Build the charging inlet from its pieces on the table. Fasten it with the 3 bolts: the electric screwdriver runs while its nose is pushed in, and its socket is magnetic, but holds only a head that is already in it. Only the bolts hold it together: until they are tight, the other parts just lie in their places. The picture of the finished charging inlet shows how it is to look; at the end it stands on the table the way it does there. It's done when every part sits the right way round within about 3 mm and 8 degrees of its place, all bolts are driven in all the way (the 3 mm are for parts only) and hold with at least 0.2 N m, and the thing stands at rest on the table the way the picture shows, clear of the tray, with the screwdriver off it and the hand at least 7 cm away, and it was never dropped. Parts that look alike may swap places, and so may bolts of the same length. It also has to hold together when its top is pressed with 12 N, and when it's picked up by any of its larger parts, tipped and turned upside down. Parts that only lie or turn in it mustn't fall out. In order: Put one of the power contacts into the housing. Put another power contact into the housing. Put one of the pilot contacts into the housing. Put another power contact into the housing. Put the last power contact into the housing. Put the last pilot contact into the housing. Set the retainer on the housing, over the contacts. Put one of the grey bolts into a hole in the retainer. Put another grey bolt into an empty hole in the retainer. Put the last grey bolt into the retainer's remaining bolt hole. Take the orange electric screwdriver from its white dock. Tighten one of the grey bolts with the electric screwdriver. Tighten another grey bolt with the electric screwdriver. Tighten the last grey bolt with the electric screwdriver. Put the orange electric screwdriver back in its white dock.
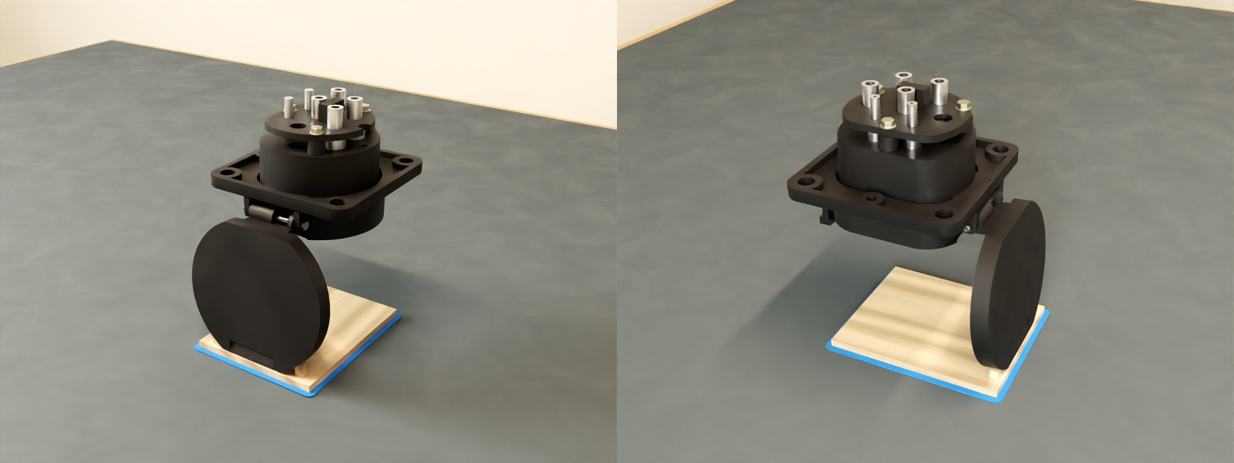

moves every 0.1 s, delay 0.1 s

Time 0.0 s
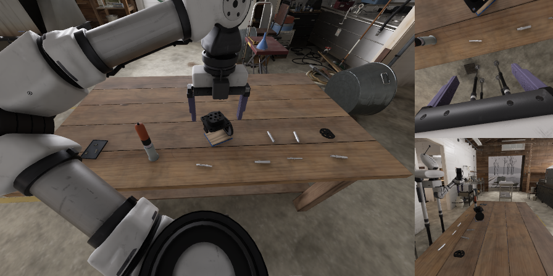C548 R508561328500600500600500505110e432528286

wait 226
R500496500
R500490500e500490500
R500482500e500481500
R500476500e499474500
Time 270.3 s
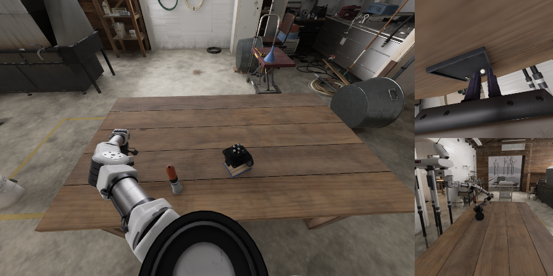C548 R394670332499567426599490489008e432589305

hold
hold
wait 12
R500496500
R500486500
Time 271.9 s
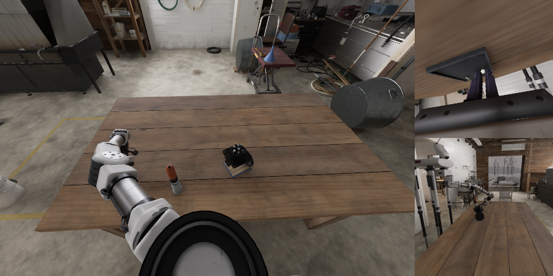C548 R394670332499567426599490489008e432589305

R500479499
R500479500
R500485500
hold
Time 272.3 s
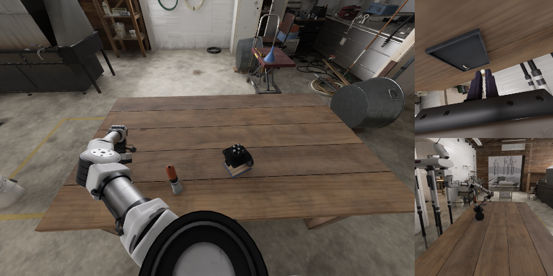C548 R394662332499567426599490489008e429582303

hold
hold
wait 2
B498496500
B496488500
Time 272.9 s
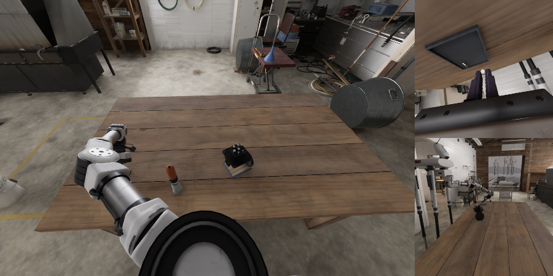C548 R394661332499567426599490489008e429582302

B493480500
B490472500
B487466499
B486462499
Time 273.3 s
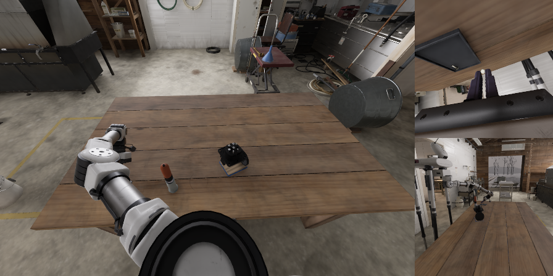C548 R394662332499567426599490489008e431582302

B485461500
B485461500
B486463500
B488466500
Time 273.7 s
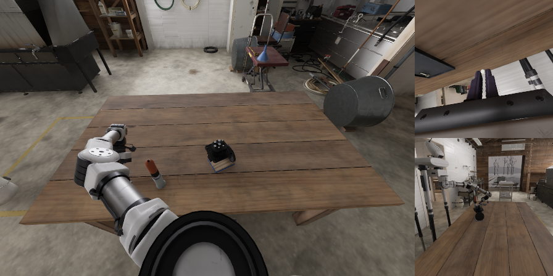C548 R394661332499567426599490489008e431582302

R500500500 B490472500
B492479499
B495488499
hold
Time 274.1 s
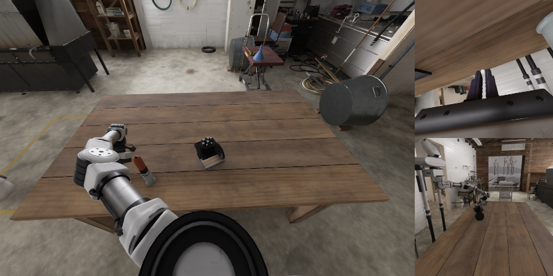C548 R394661332499567426599490489008e429582302

hold
hold
hold
hold
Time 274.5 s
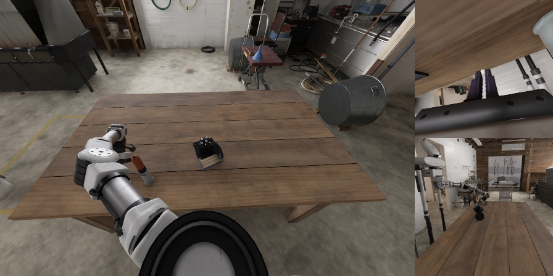C548 R394661332499567426599490489008e429582302

hold
hold
hold
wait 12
R503498505502503500500
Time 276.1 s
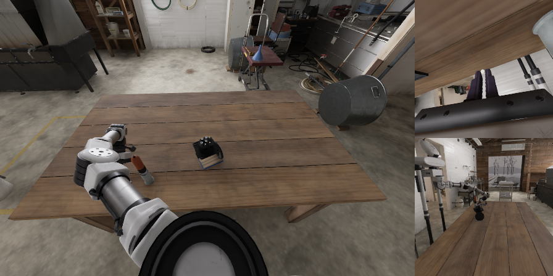C548 R394661332499567426599490489008e429582302

R509496513505508499500
R515493521509513499500
R520490528512518499500
R525488532515521498500
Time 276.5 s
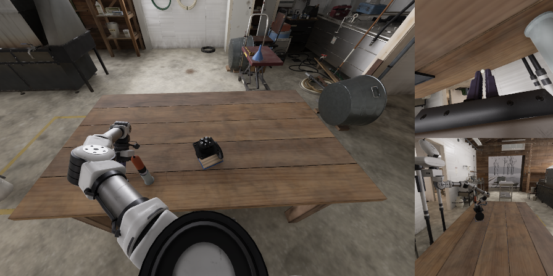C548 R398659338489573433596491475008e427573301

R529488534516522497500
R531487533516523496500
R533486532516523495500
R535486531516523494500
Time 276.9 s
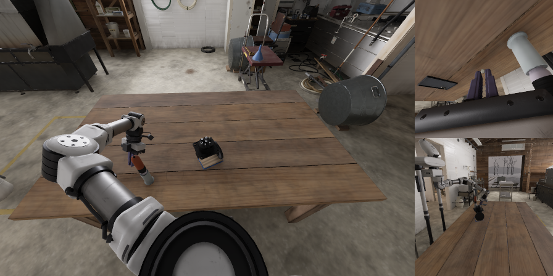C548 R410654352474586457582496443008e425561297

R536486529515523494500
R538485527515523493500
R540484525515523491500
R540484522514523490500
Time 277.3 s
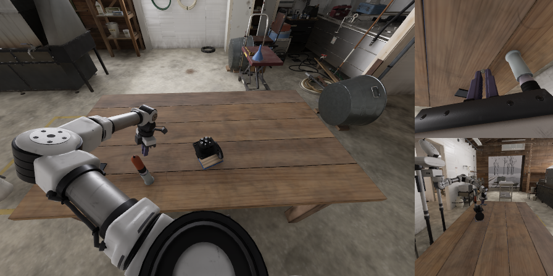C548 R426648364473595486559505420008e423553291

R541484519514523489500
R541484516513523488500
R542483514513522487500
R543483510512522486500
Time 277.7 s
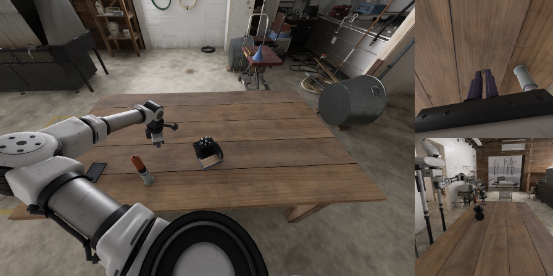C548 R443641372488599512531515406008e420552284

R545483507511522485500
R546483504510522485500
R546483501509522484500e491525487
R542484498507519485500
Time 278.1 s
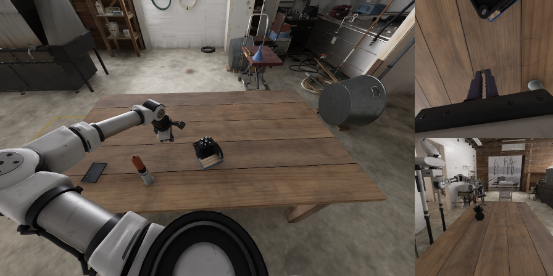C548 R462634374514595527505526404008e416559278

R536487496505516486500
R531489495504514488500
R528490494503513489500
R527490492502512490500
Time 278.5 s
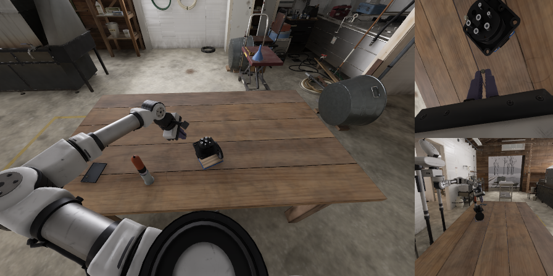C548 R477628373538588528488534407008e415567276

R526489492502512490500
R525493492502511490500
R523499492501510490500
R517507494501508493500
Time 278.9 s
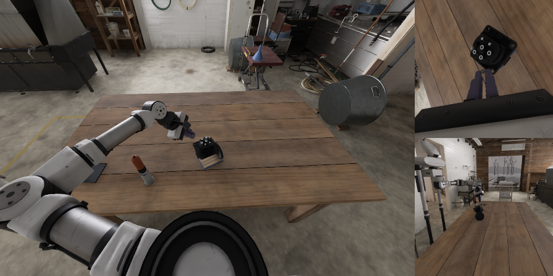C548 R487625370554581523479539411008e415575276

R508513498
R502512500
hold
hold
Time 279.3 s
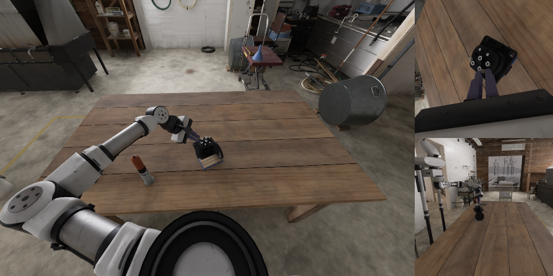C548 R491629368559578520476541412008e415579276

hold
R500501500
hold
hold
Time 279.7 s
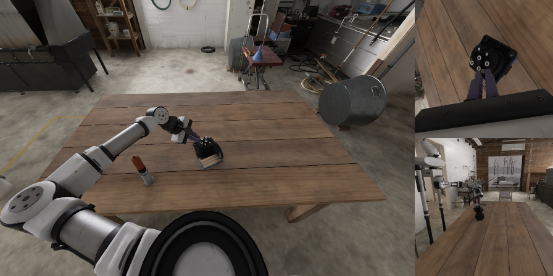C548 R491629369559578520476541412008e415579276

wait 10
R500501500
R499504500499500501500
R499506501
R500506501
R500505500
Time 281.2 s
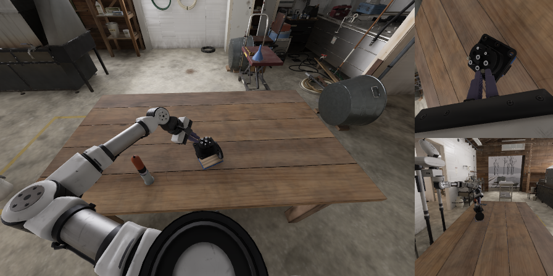C548 R490631369558579520475540412008e415579277

R500504499
R500503499
R500503500
R500502500
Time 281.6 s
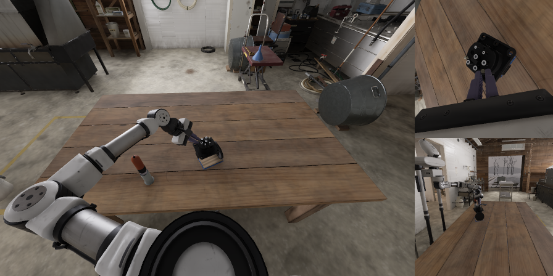C548 R490632369558579520475540412008e415580276

R500502499
R500502499498499501500
R499501499496500502500
R500501500491500503500
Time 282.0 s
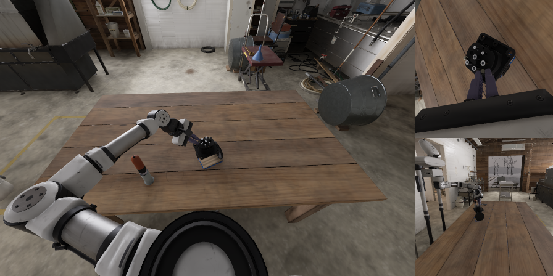C548 R490633368558580519476539411008e415579277

R500501500486500504500
R500501501483500505500
R500502501483500505500
R500502502484500505500
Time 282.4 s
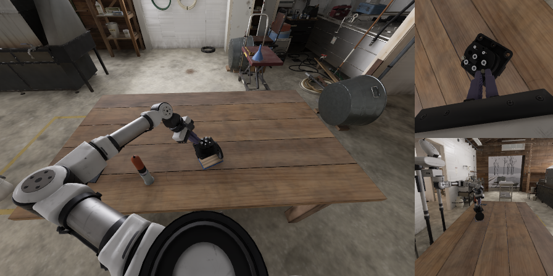C548 R490633368553585502474519405008e419573288

R500502502486500505500
R501502502489500503500
R501502501
R500503500
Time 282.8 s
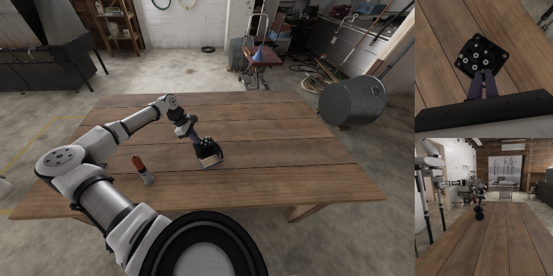C548 R490634369549586486473500404008e424571296

R499502500
R499502500
hold
hold
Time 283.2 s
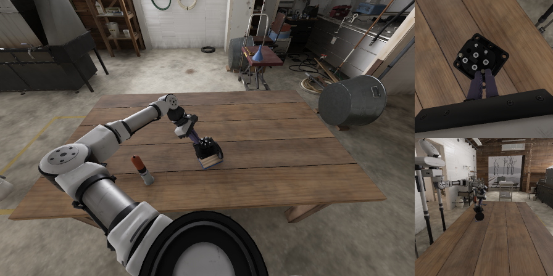C548 R490634369549586486473500404008e424571296

hold
hold
R499501501500500501514
R499501501500500501504
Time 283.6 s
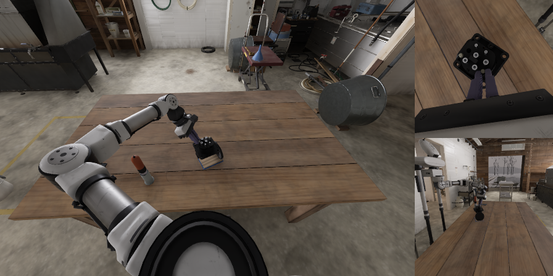C548 R490634369549586486473500404008e424571296

hold
hold
R500501500
hold
